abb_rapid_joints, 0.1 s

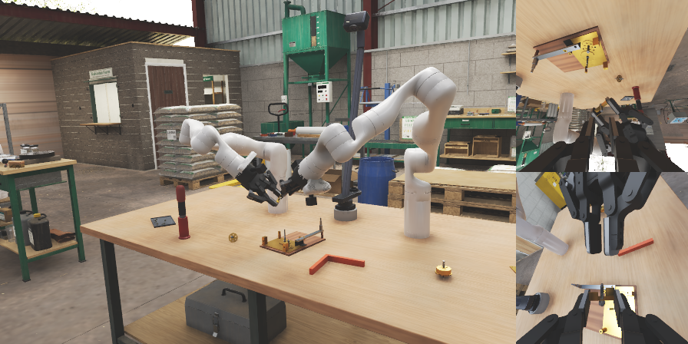R joints -20 73 -84 78 27 69 32, 484 -15 961, -39 64 -66, 87 0 -50, 33. L joints -23 54 -51 83 -18 65 106, 505 62 996, -30 -77 -57, 92 -38 3, 20. Camera 1568 829 1297, -75 -63 -18, -64 77 -5
T_ROB_R: MoveAbsJ [-19.9,73.4,-83.9,78.2,26.6,69.3,31.9], vmax, fine, tool0;
T_ROB_R: g_MoveTo 32.7;
T_ROB_L: MoveAbsJ [-23.1,53.6,-51.3,82.6,-17.8,65.0,106.4], vmax, fine, tool0;
T_ROB_L: g_MoveTo 20.2;

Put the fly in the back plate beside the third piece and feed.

T_ROB_R: g_MoveTo 0.3;
T_ROB_L: MoveAbsJ [-22.4,53.4,-51.0,83.0,-17.7,64.2,106.0], vmax, fine, tool0;
T_ROB_L: g_MoveTo 23.2;
